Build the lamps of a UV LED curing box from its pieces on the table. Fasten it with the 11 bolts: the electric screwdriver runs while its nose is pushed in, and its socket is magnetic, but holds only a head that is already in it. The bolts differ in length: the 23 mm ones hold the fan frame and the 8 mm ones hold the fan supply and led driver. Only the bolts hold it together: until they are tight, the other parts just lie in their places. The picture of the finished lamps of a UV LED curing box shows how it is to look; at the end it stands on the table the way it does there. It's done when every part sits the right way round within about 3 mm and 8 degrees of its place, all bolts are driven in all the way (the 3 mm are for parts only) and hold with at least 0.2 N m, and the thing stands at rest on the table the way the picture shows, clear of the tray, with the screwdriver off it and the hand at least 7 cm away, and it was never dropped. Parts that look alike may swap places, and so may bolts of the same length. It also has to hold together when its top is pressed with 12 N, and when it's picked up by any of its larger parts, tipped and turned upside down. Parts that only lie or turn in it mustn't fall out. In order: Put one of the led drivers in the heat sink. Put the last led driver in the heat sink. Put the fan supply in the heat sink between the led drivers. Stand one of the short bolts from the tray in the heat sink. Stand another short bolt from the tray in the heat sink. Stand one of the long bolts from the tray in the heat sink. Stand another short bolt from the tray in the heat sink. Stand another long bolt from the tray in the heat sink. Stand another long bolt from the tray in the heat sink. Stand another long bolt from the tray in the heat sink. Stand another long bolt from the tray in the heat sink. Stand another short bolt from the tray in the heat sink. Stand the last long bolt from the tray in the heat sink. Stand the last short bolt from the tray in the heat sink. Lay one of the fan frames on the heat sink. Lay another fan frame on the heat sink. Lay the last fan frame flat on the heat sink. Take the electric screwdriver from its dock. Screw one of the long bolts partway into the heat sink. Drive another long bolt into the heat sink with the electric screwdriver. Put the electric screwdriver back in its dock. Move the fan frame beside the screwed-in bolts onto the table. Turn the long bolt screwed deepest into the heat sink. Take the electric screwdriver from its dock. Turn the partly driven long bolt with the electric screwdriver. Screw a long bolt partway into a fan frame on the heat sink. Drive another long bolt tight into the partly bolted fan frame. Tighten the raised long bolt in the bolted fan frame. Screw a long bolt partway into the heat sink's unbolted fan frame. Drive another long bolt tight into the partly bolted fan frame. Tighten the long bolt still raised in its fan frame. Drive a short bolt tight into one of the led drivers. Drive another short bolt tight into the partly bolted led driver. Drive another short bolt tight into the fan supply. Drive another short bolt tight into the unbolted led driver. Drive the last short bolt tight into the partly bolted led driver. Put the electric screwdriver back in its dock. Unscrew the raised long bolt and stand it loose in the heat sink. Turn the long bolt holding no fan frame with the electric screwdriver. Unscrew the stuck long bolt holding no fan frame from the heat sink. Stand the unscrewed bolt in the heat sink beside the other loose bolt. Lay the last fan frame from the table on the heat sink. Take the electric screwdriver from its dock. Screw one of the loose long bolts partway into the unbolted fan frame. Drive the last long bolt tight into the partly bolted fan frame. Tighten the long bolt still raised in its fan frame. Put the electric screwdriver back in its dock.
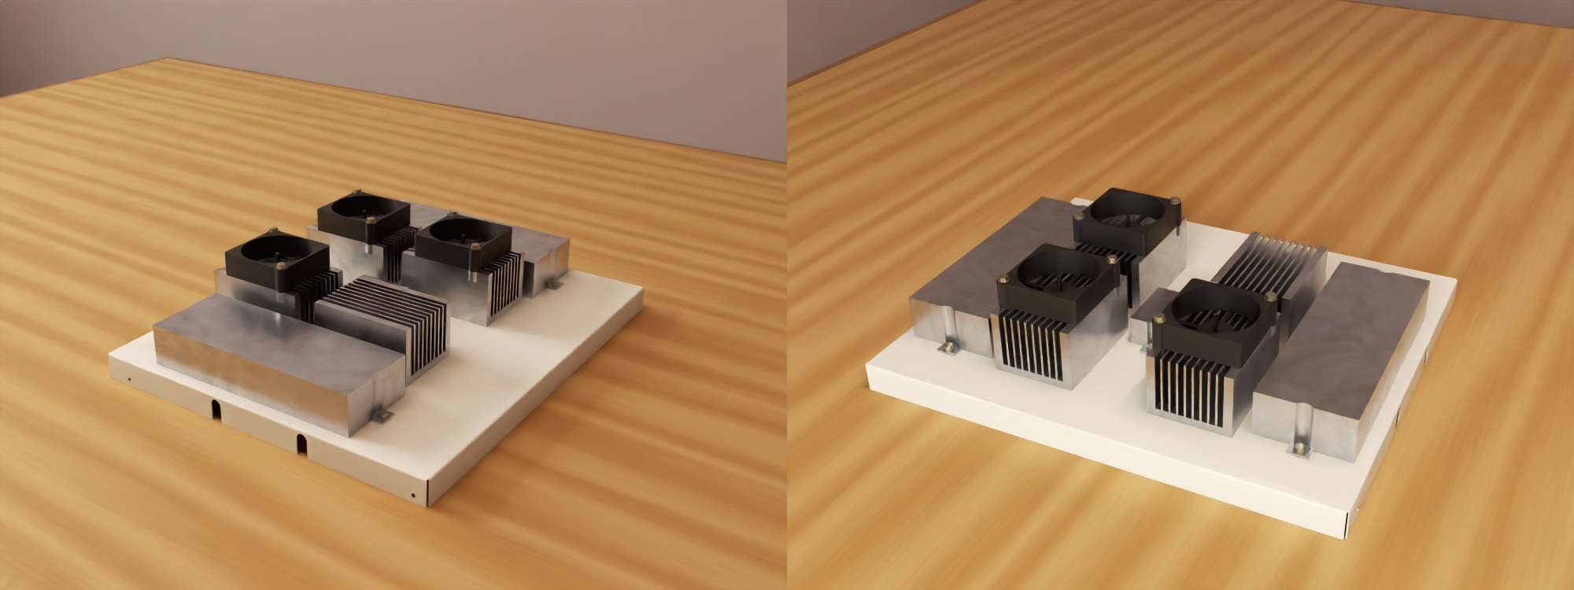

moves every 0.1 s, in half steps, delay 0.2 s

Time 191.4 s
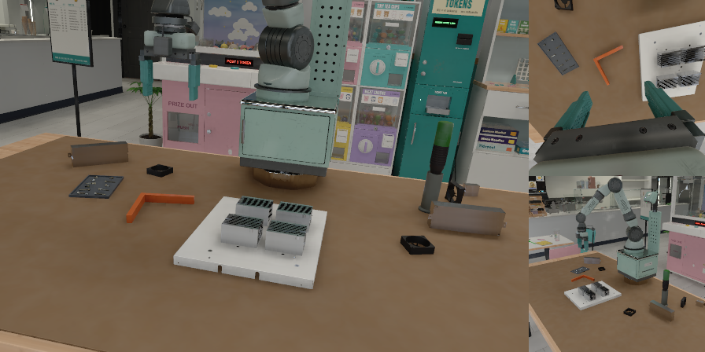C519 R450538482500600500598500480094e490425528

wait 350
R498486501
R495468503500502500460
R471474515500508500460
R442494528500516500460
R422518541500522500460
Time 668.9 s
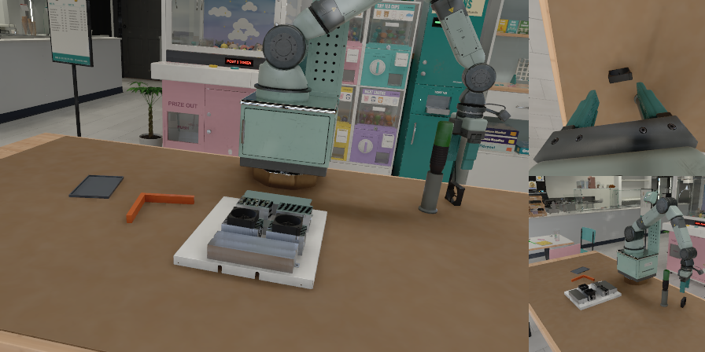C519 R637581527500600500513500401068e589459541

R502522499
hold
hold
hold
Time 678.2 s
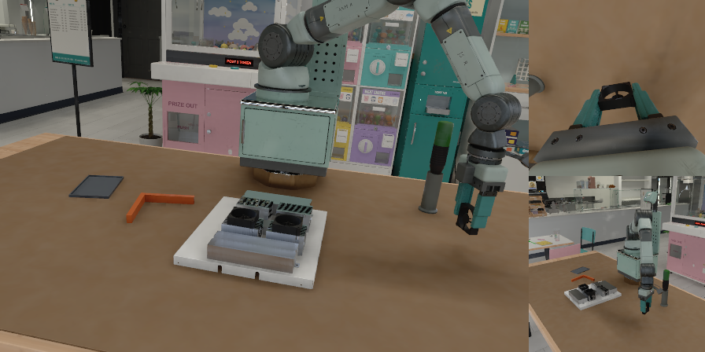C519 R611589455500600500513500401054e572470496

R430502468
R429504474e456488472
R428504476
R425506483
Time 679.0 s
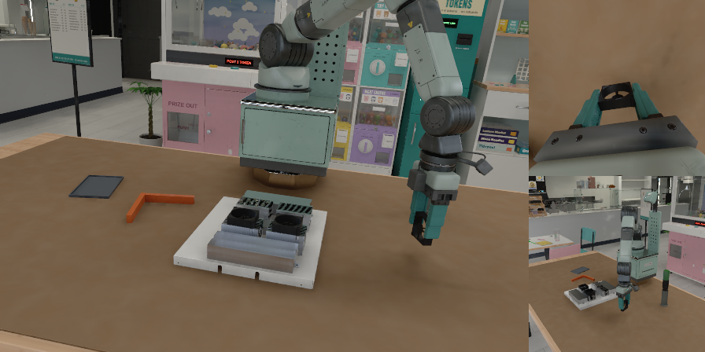C519 R581590444500600500514500401054e555465486

R422510507
R426512509
R430516514
R446522513
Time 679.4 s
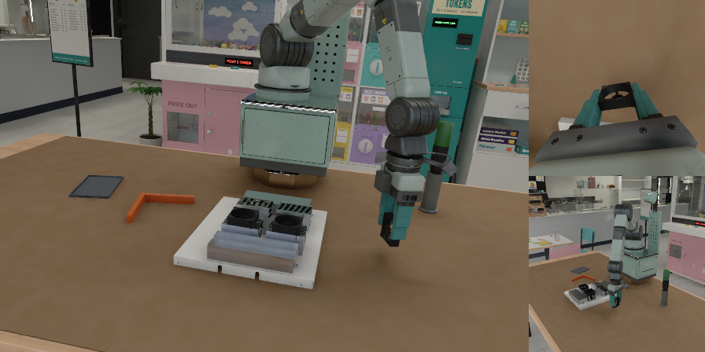C519 R565592445500600500514500401054e546463483

R464526508
R481522504
hold
hold
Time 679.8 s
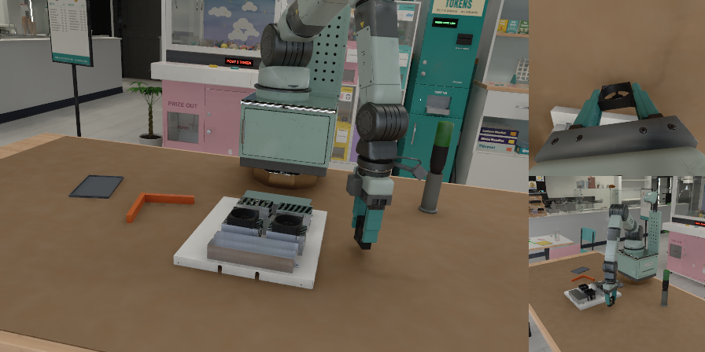C519 R555596447500600500513500401054e542465480

hold
hold
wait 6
R500504500
R500508500502500499500
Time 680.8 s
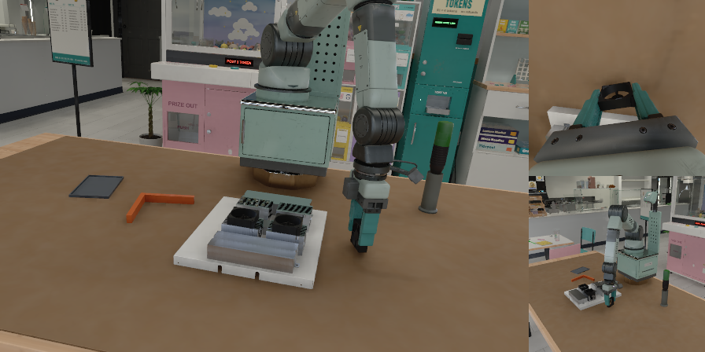C519 R555597447500600500513500401054e542465480

R500510500
R500510500
R500510500
R500510500
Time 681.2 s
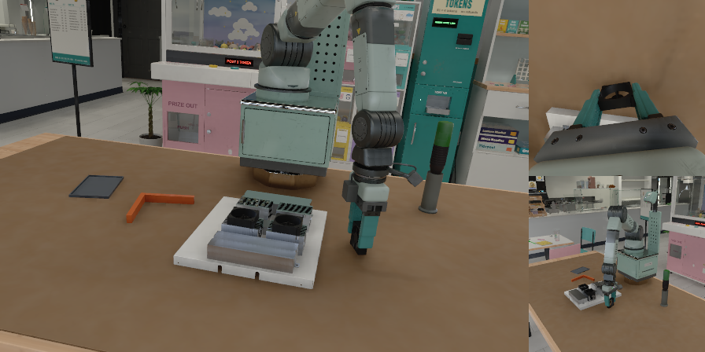C519 R555599447500600501513501401054e542466479

R500500500
hold
hold
hold
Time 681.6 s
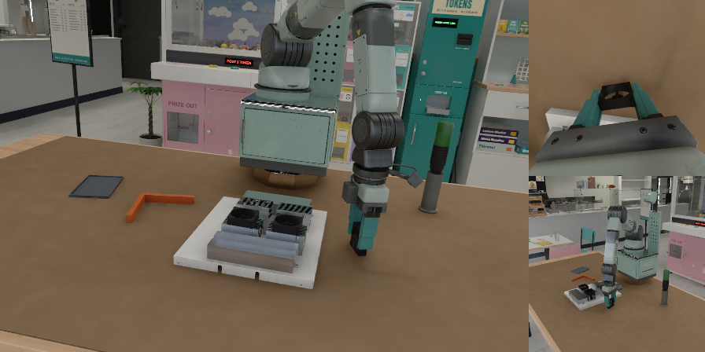C519 R555599447500600501513501401054e542466479

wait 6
R500500500500500500515
hold
hold
hold
hold
R500490500
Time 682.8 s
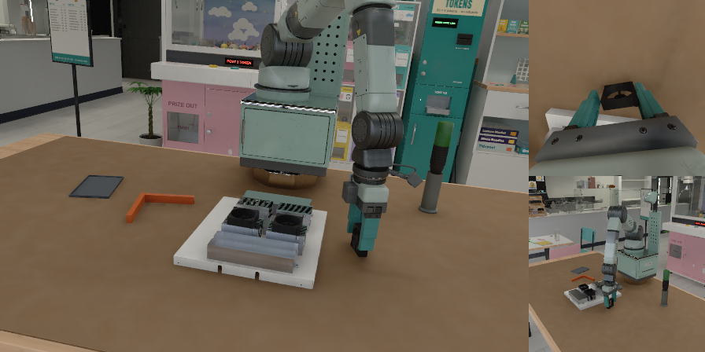C519 R555599447500600501513501401069e542466479

R500474500499500503500
R500462500499500516500
R501462502496500537500
R503464501492500549500
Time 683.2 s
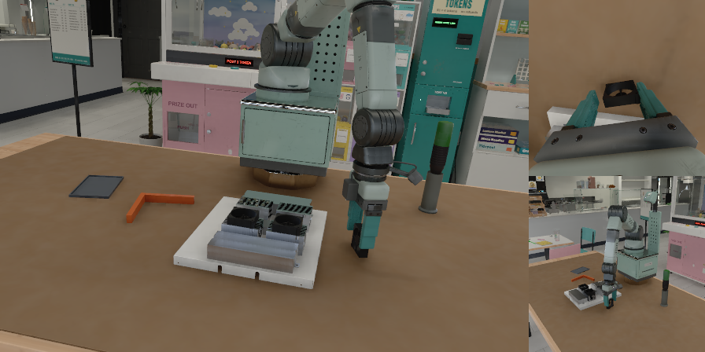C519 R555596447499600501513501401069e545463482

R504466499491500554500
R501468502491500554500
R504470502491500554500
R503472501491500554500
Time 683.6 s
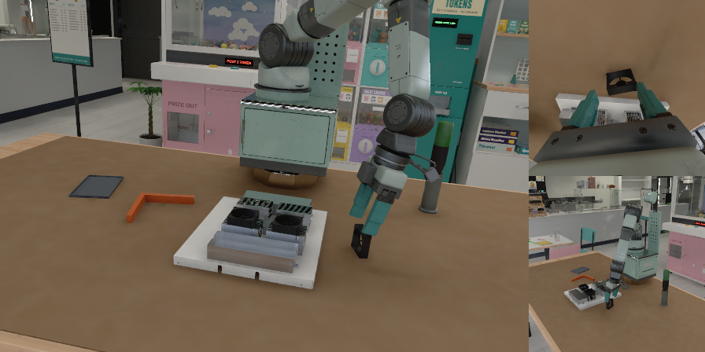C519 R555588447466594496513501401069e571467497

R504474499494500555500
R504490499495500542500
R502514499496498522500
R497524499
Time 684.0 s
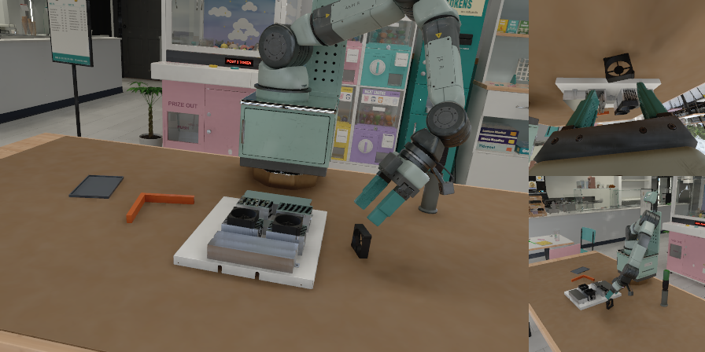C519 R556583448434575492513500401069e586479507

hold
hold
hold
hold
